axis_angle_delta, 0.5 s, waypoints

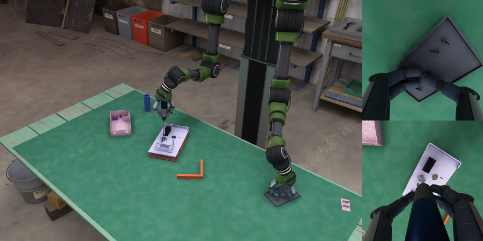R 510 -218 210, 2 -3 -100, -87 49 -3, 26, tips 0 -21 143, 12 23 146, -12 21 146. L 442 486 4, 9 -7 -99, -35 93 -10, 5, tips 0 11 129, 12 -11 131, -12 -11 130. Base. Camera 1633 965 1231, -61 -57 -55, -68 73 -1

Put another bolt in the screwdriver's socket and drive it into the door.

right position: 0.1 0.1 0.1; rotation: -0.87 0.48 0.07 0.1; gripper: 1.1; thumb: 0.0 1.8 -0.7; index: 0.0 -1.7 -0.6; middle: 0.0 -1.5 -0.5
left position: 0.0 0.0 -0.2; rotation: -0.99 -0.01 -0.11 0.3; gripper: 0.0; thumb: 0.0 -0.6 0.1; index: 0.0 0.7 0.0; middle: 0.0 0.6 0.1
base: 0.0 0.0 0.0
